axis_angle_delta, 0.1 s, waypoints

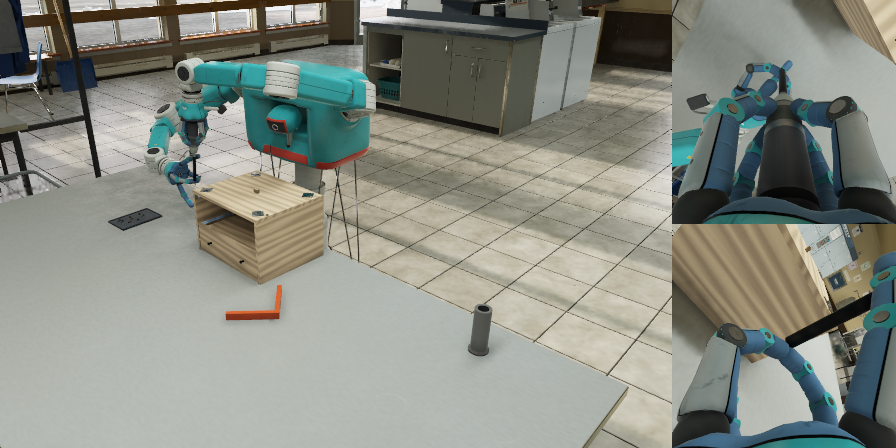R 440 -81 922, 0 99 -12, 98 2 21, 0, tips 0 -4 110, 85 0 117, 0 3 110, -78 0 120. L 438 -62 1061, 0 -11 -99, 5 99 -11, 22, tips 0 16 122, 17 0 122, 0 -20 122, -19 0 122. Base. Camera 1450 1383 1588, -68 -59 -43, -65 76 0

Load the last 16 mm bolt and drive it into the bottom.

right position: 0.0 0.0 0.0; gripper: 0.0; thumb: 0.0 0.3 -0.2; index: -0.6 0.0 0.4; middle: 0.0 -0.6 -0.4; ring: 0.3 0.0 0.1
left position: 0.0 0.0 0.0; rotation: -0.47 0.54 -0.69 0.3; gripper: 0.8; thumb: -0.1 -2.6 -1.8; index: -3.5 0.8 -2.8; middle: -0.3 2.9 -2.0; ring: 3.8 0.8 -3.0
base: -0.1 0.0 -0.1
